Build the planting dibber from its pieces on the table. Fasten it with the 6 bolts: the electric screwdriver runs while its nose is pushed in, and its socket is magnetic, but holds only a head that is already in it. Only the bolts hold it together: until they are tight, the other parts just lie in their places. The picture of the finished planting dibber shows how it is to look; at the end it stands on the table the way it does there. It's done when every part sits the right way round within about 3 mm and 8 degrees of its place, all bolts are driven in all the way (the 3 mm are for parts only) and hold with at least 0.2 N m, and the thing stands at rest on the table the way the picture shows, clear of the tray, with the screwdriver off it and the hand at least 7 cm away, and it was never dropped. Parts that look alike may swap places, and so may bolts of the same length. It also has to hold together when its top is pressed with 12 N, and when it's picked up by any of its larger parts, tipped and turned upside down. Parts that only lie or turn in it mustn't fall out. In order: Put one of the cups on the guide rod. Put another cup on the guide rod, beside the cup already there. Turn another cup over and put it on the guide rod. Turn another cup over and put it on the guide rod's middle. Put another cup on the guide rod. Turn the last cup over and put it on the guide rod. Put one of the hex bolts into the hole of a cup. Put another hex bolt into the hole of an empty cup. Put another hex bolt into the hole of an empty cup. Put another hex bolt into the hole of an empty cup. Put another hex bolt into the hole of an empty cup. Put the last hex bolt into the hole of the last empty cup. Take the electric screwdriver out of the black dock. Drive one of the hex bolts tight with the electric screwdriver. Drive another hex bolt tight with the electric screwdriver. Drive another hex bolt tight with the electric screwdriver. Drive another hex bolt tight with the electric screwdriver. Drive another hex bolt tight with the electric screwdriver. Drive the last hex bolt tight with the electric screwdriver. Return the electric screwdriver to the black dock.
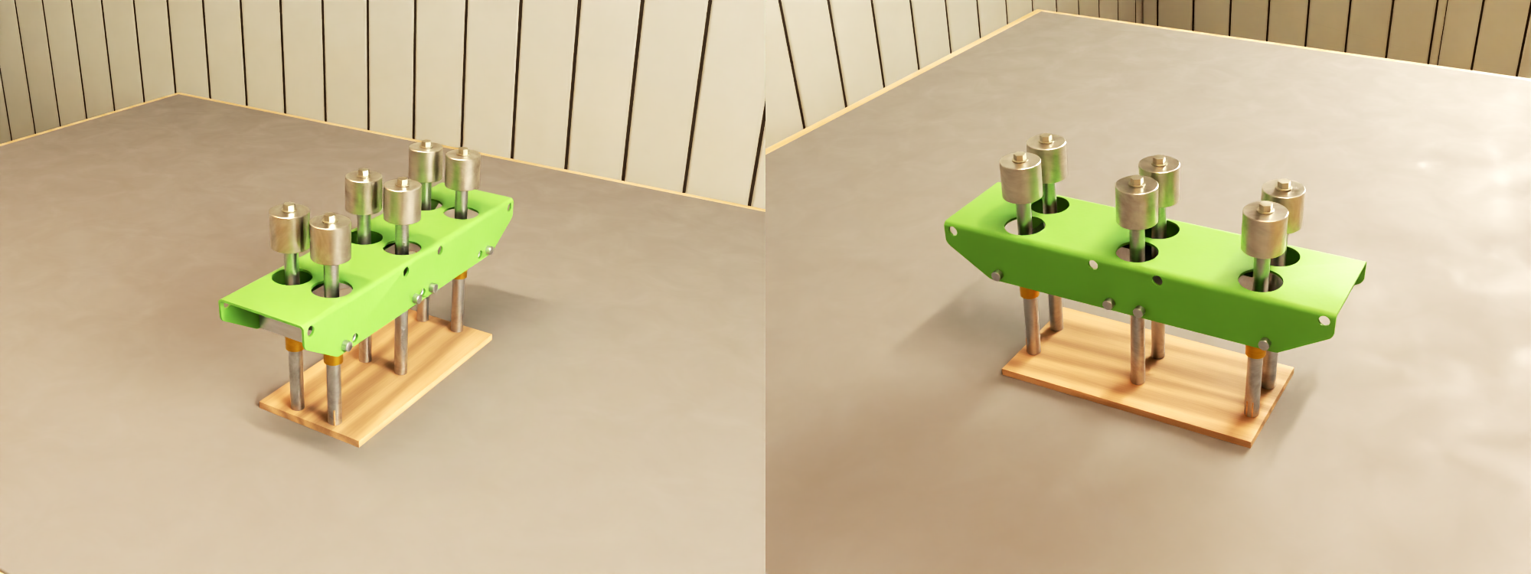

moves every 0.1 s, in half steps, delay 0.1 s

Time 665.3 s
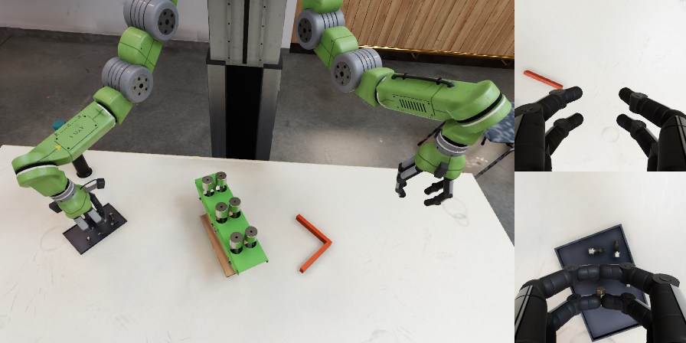C548 R397701375519597512554500416000t518495630i518505629m482508629r482493629e423622434 L605645368501600500593499464042t518529647i518471647m482471646r482529647e569604433

R563456481471442512500
R564462475467428517500
R564466475468424521500
R564466475468424525500
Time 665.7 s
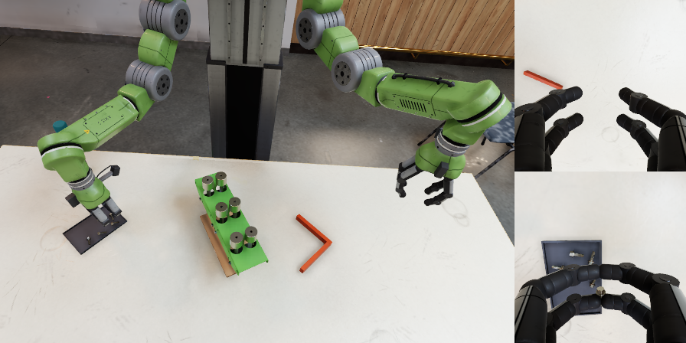C548 R409692371508600498583492444000t518495630i518505630m482508629r482493629e434629444 L606645368501600500593500464042t518529647i518471647m482471646r482529647e569604433

R562466473470426529500
R564466471473426534500
R564464473477426538500
R566464474479428540500
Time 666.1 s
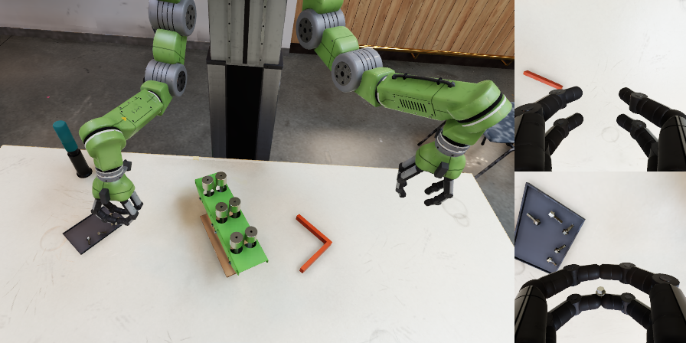C548 R422684364493597477600506497000t518495630i518505630m482508629r482493629e442632454 L606645368501600500593500464042t518529647i518471647m482471646r482529647e569604433

R566464476482430544500
R564464477484432548500
R566464474486434551500
R566464474488438553500
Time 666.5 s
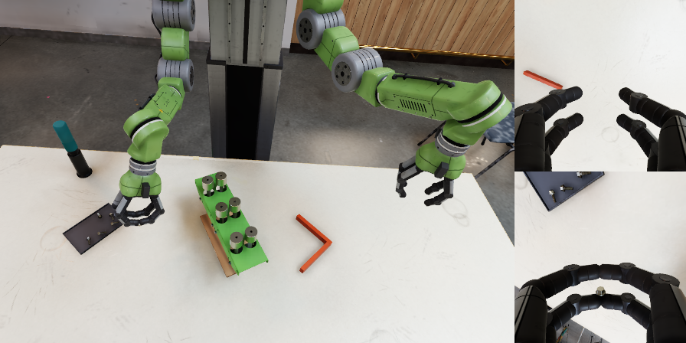C548 R436676358480588457581540544000t518495630i518505630m482508629r482493629e447633461 L606645368501600500593500464042t518529647i518471647m482471646r482529647e569604433

R568464478491440557500
R571462480493442561500
R570464478495444563500
R570464478498448566500
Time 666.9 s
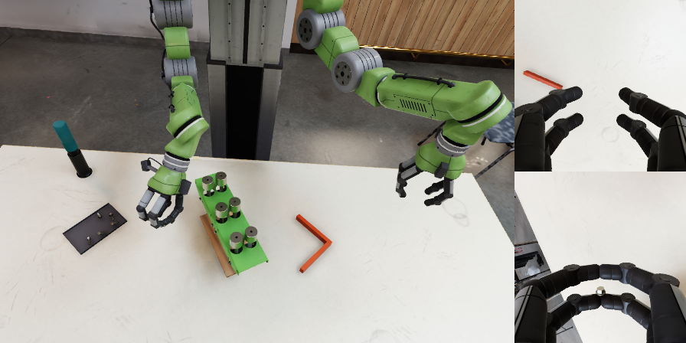C548 R451668353468574440531568567000t518495630i518505630m482508629r482493629e450633463 L606645368501600500593500464042t518529647i518471647m482471646r482529647e569604433

R571466482500452568500
R571466486502456570500
R571466488502458574500
R573466486504462576500
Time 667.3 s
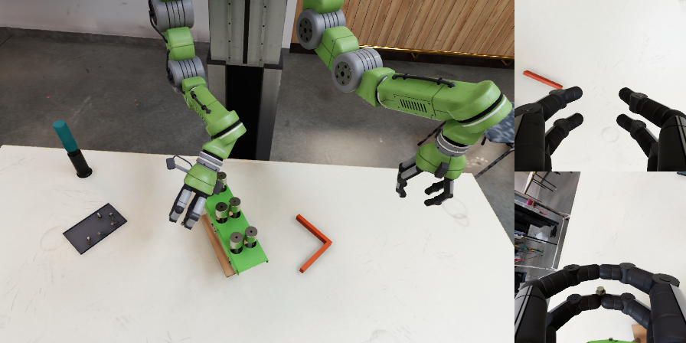C548 R466661348459555427470567568000t518495630i518505630m482508629r482493629e455633461 L606645368501600500593500464042t518529647i518471647m482471646r482529647e569604433

R571470486506468578500
R571474488506472578500
R573482490508478574500
R575490490507484564500
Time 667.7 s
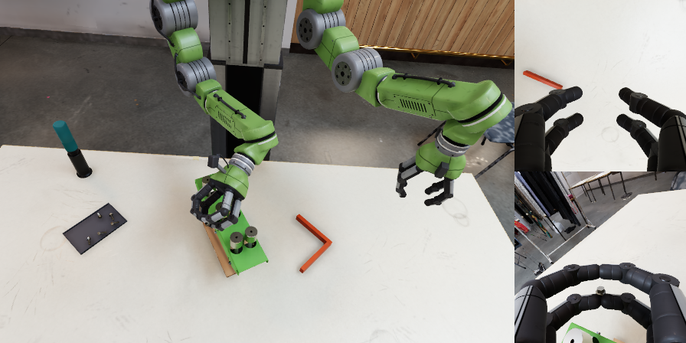C548 R481654344453533418424532557000t518495630i518505630m482508629r482493629e463631455 L606645368501600500593500464042t518529647i518471647m482471646r482529647e569604433

R567504490506488544500
R550516494502494524500
R526524496501498510500
R508524497
